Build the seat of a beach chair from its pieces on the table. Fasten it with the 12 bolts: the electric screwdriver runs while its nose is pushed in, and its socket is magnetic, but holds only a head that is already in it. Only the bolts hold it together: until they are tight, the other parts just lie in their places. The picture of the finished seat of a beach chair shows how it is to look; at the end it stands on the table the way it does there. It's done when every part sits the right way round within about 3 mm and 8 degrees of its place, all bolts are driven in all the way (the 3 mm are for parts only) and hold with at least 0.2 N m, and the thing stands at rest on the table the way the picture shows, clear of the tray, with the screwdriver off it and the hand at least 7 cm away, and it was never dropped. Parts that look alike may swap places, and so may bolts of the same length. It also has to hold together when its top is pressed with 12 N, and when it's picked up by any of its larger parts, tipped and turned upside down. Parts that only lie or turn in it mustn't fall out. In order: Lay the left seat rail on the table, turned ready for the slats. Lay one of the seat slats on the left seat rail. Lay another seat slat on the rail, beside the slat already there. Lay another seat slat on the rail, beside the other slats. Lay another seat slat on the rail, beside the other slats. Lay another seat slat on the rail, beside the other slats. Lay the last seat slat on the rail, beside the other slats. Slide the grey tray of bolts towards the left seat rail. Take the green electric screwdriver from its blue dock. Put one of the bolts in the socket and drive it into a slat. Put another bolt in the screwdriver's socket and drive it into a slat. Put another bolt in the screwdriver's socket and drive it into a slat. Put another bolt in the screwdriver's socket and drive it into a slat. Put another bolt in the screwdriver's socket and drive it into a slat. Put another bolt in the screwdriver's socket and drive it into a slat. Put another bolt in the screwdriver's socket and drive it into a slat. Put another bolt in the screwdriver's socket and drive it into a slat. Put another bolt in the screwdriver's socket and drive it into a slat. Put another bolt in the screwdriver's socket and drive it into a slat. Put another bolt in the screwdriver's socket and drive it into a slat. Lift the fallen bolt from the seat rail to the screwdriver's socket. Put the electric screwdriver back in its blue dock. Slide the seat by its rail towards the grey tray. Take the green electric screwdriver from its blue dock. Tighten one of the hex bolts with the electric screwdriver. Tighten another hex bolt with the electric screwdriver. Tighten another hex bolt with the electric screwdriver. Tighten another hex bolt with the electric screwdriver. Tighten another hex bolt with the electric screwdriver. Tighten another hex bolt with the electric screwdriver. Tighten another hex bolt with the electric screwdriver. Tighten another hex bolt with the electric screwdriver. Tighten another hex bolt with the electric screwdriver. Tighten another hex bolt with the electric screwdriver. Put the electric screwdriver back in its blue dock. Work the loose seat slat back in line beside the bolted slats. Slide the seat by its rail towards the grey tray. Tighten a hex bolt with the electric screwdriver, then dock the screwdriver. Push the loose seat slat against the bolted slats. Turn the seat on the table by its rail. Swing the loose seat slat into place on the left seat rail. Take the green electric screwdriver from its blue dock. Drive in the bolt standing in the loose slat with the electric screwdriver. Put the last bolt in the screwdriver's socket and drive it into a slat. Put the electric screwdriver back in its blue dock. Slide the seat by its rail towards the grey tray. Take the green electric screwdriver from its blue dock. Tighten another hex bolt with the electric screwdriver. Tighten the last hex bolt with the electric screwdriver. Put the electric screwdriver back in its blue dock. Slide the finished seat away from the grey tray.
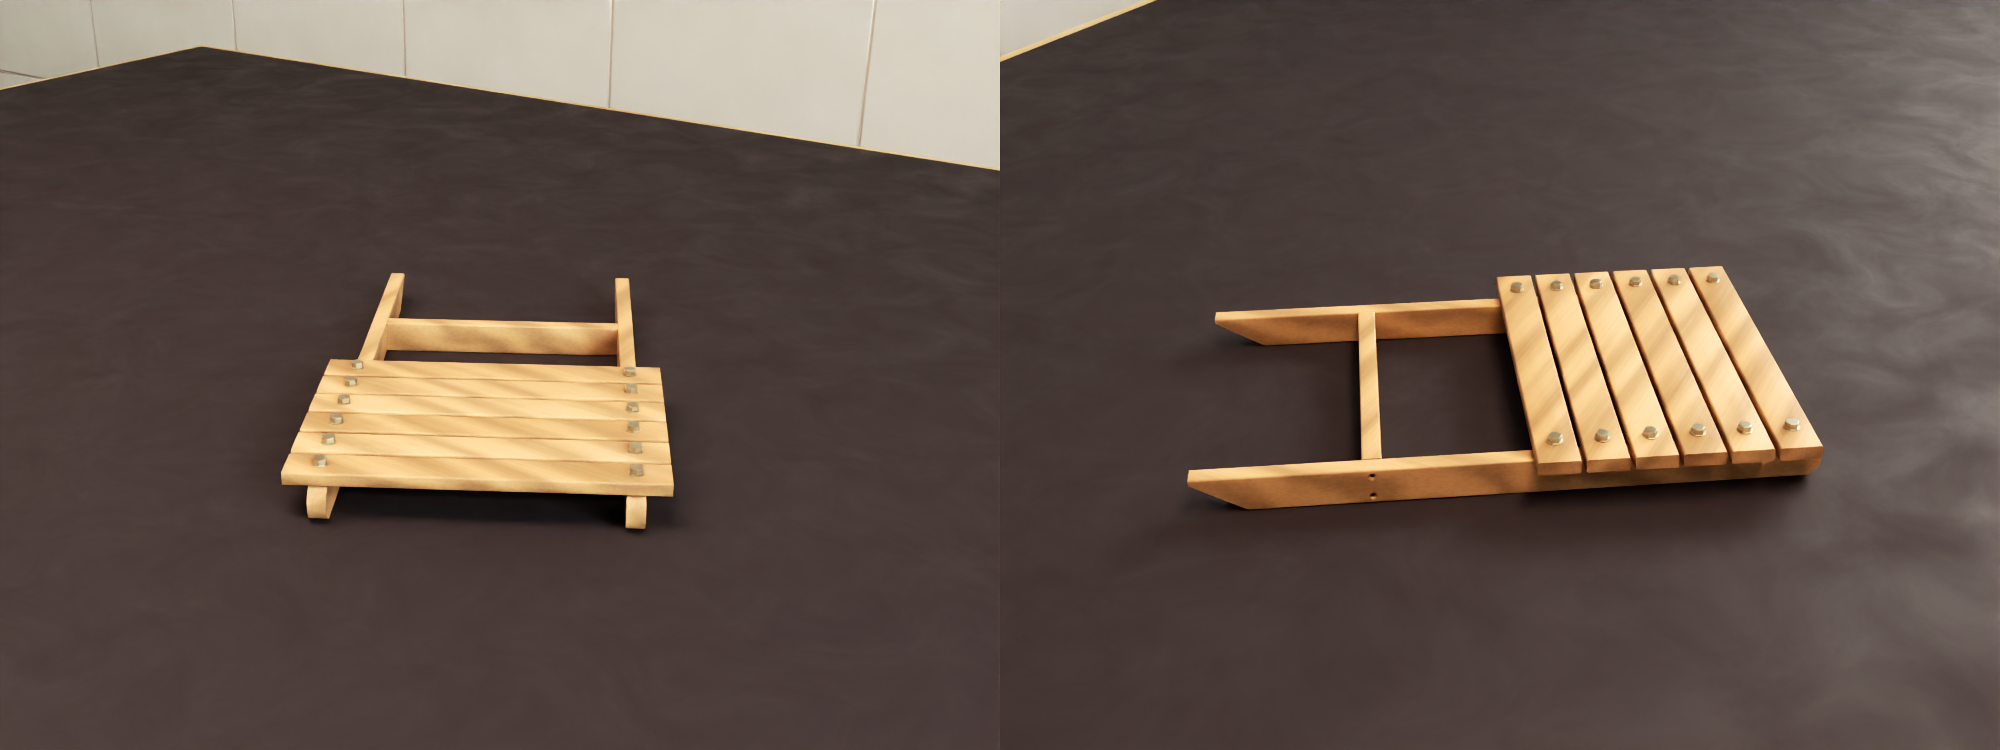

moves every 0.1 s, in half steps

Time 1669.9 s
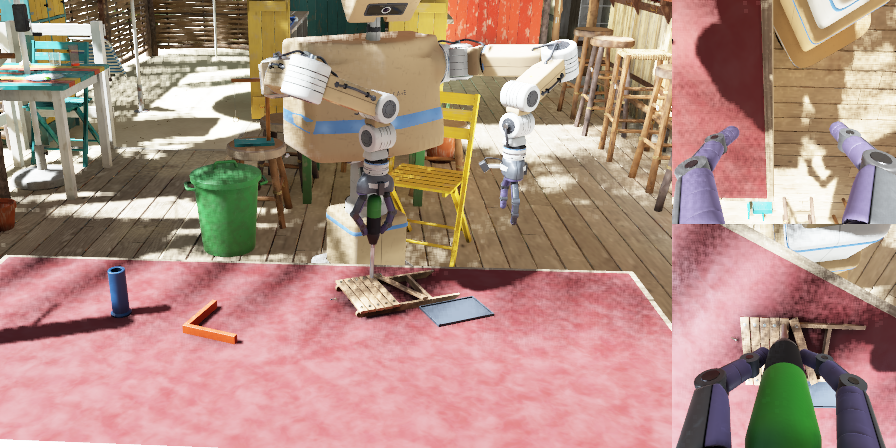C522 R525671659499600501594501534028t500477645i500522646e485575637 L616673694500600500499500600100t500558646i500442647e648579730

hold
hold
hold
hold
hold
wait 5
